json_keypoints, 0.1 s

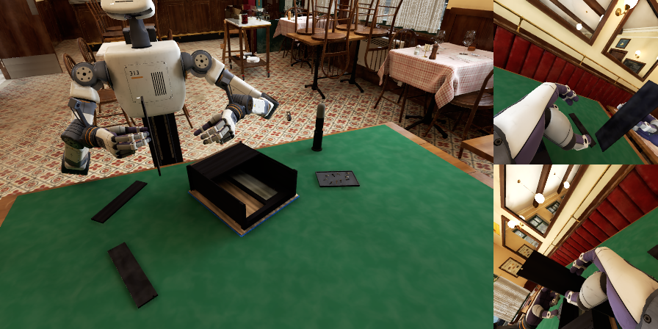R 561 -31 1071, 0 100 0, 100 0 0, 36, tips 13 21 124, 24 70 125, 7 74 125, -10 43 56, -22 42 51. L 558 131 1031, 21 -93 -30, -97 -15 -21, 70, tips 15 -5 124, 24 -89 125, 6 -89 125, -10 -40 66, -21 -39 60. Base. Camera 1359 39 1441, -80 23 -55, 30 95 -4
{"right": {"points": [561.0, -150.9, 1070.7, 533.1, -30.9, 1070.7, 588.8, -30.9, 1070.6], "thumb": [12.7, 21.3, 124.3], "index": [23.5, 70.1, 125.2], "middle": [7.0, 74.0, 125.4], "ring": [-10.0, 43.3, 56.3], "little": [-22.0, 41.6, 51.3]}, "left": {"points": [532.8, 242.0, 1067.0, 515.1, 123.6, 1021.5, 601.7, 137.5, 1040.1], "thumb": [15.0, -4.5, 124.1], "index": [23.6, -89.1, 125.4], "middle": [6.2, -89.2, 125.0], "ring": [-9.7, -40.3, 66.2], "little": [-20.9, -38.9, 59.8]}, "base": [0.0, 0.0, 0.000]}

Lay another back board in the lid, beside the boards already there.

{"right": {"points": [561.1, -142.0, 1070.6, 540.5, -22.0, 1070.7, 581.5, -22.0, 1070.7], "thumb": [17.3, 49.6, 115.3], "index": [22.3, 57.7, 122.0], "middle": [5.8, 58.7, 120.3], "ring": [-10.2, 42.7, 56.6], "little": [-21.7, 41.6, 51.3]}, "left": {"points": [541.7, 215.7, 1054.0, 514.3, 93.5, 1027.3, 602.3, 104.0, 1038.3], "thumb": [15.0, -4.2, 124.2], "index": [23.6, -89.7, 125.1], "middle": [6.2, -89.6, 125.0], "ring": [-9.8, -40.4, 66.2], "little": [-20.6, -38.9, 59.1]}, "base": [0.0, 0.1, 0.000]}
